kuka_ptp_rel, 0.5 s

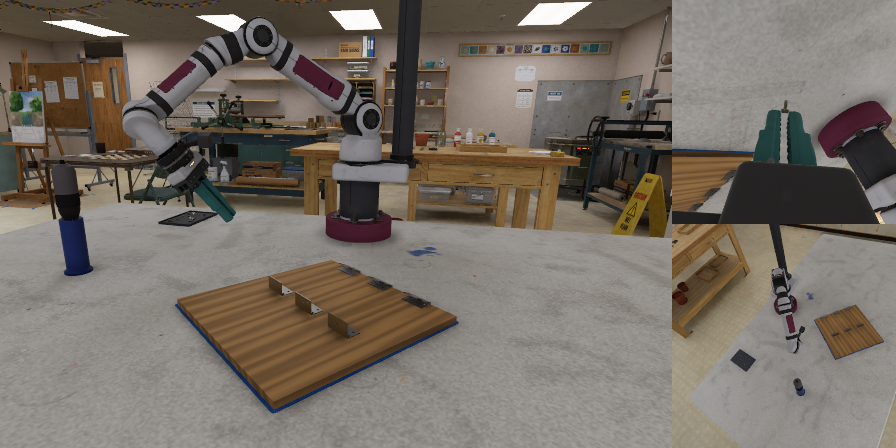R joints 48 53 78 -30 105 14, 234 -246 90, -37 49 -79, -91 -1 42, 6. Camera 1015 151 295, -95 -20 -26, -21 98 2

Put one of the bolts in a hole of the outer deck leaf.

PTP_REL {A1 -17.67, A2 6.39, A3 -4.85, A4 -12.37, A5 15.35, A6 -24.99}
GRIP(6.7)
